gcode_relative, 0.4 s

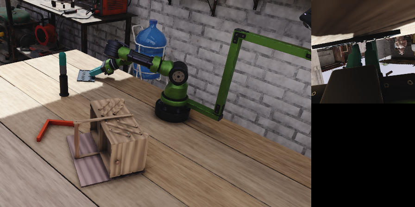R 42 -542 28, 59 -65 -48, 74 67 0, 12. Camera 1016 626 708, -71 -51 -49, -63 77 12

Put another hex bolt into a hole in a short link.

G91 G1 X2.7 Y-2.7 Z-6.9
